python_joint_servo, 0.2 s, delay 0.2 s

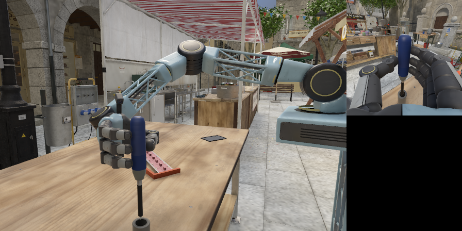R joints -8 76 56 84 32 71 -32, 399 643 1030, -86 51 -1, 51 86 -1, 25, tips 0 -26 175, 30 22 177, 0 22 178, -30 22 178. Torso joints 516. Base. Camera 82 1012 1177, 51 -84 -16, -86 -52 0
arm.servo_j([-0.148, 1.321, 0.977, 1.458, 0.560, 1.234, -0.563])
arm.gripper.move(0.025)
arm.move_thumb(0.000, -0.026, 0.175)
arm.move_index(0.030, 0.022, 0.177)
arm.move_middle(0.000, 0.022, 0.178)
arm.move_ring(-0.030, 0.022, 0.178)
torso.move(0.516)
base.move(0.000, 0.000, 0.000)

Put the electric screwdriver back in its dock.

arm.servo_j([-0.169, 1.378, 0.955, 1.440, 0.540, 1.219, -0.600])
arm.gripper.move(0.010)
arm.move_thumb(0.000, 0.000, 0.164)
arm.move_index(0.030, 0.007, 0.172)
arm.move_middle(0.000, 0.009, 0.173)
arm.move_ring(-0.030, 0.007, 0.173)
